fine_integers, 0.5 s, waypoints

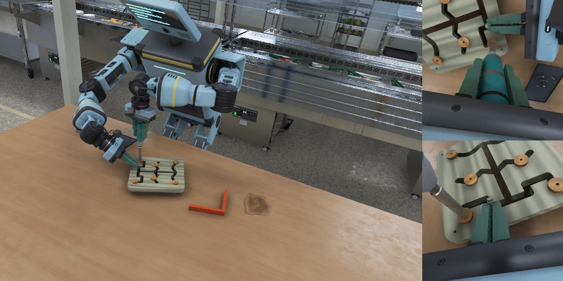R 551 84 54, -28 77 -57, 94 34 0, 3. L 508 78 172, 1 0 -100, 0 -100 0, 30. Base. Camera 1470 762 838, -81 -32 -50, -42 90 11
55065,8411,5419,-13003,-18521,-6832,267,50765,7771,17173,-31397,46,-109,3009,0,0,0

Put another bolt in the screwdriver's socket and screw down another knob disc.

55137,8390,5024,-13053,-18574,-6793,0,50787,7862,16581,-31403,63,-26,137,9,-7,0
